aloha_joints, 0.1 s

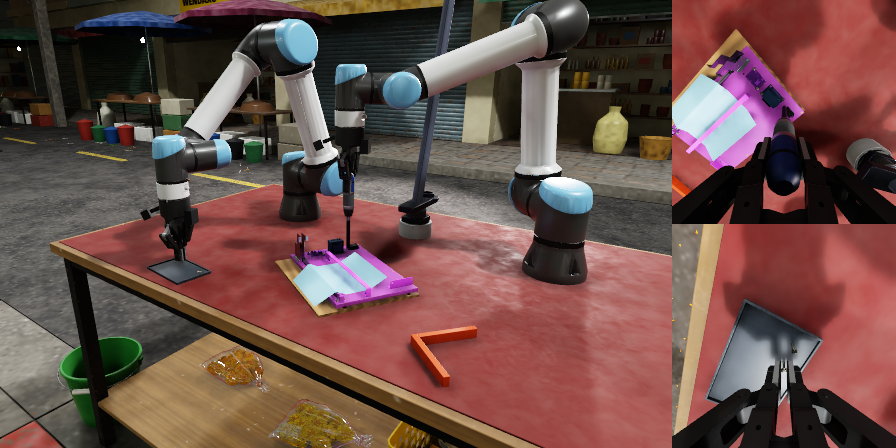R joints -11 20 117 136 90 57, 589 -384 39, 0 0 -100, -93 -37 0, 6. L joints 52 6 105 112 90 -20, 276 -67 207, 1 0 -100, -95 -31 -1, 29. Camera 1262 600 482, -77 -55 -31, -58 81 0
[0.900, 0.110, 1.826, 1.949, 1.574, -0.352, 0.34, -0.190, 0.342, 2.040, 2.382, 1.568, 1.001, 0.07]

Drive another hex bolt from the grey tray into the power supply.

[0.901, 0.112, 1.833, 1.958, 1.575, -0.351, 0.00, -0.185, 0.355, 2.006, 2.361, 1.568, 1.005, 0.00]
